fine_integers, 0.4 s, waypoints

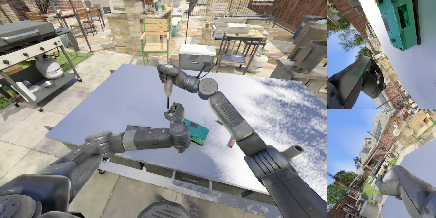R 536 171 358, -38 92 11, 93 38 3, 0, tips 37 65 102, 20 34 73, 6 33 73, -9 28 70, -21 27 69. L 529 109 150, 56 77 -30, -79 60 8, 0, tips 17 -39 107, 19 -52 108, 7 -43 72, -10 -41 64, -21 -39 58. Base. Head 14 41. Camera 107 20 597, 68 18 -71, 24 -97 -2
53607,17118,35805,-8433,-12924,-9748,0,3708,6526,10182,1959,3383,7346,556,3251,7325,-850,2796,7020,-2094,2720,6905,52903,10863,14952,-8113,17651,7016,0,1749,-3949,10665,1902,-5197,10814,672,-4322,7198,-954,-4075,6421,-2127,-3949,5752,0,0,0,2425,7235

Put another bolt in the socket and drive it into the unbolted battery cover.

53498,17151,35418,-8454,-13012,-9691,0,3387,7335,9684,2059,4483,5446,527,4250,5526,-973,4276,5109,-2126,3913,4708,52963,10710,15034,-8138,17521,7073,0,1754,-4086,10557,1962,-4992,10630,659,-4351,7154,-956,-4079,6436,-2061,-3932,5687,3,-11,-2,2396,7242
